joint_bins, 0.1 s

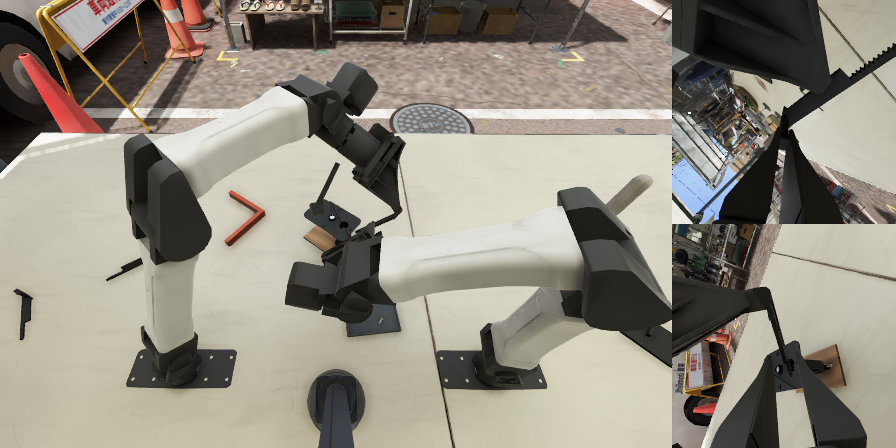R joints 81 2 117 54 154 -46, 264 -73 180, 89 -8 -44, -40 -58 -71, 23. L joints 44 25 66 54 42 -3, 293 -103 224, -25 -80 -54, 80 15 -58, 8. Camera -85 0 639, 62 0 -78, 0 -100 0

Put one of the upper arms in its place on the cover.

132 129 123 140 128 138 78 128 128 128 128 128 128 0
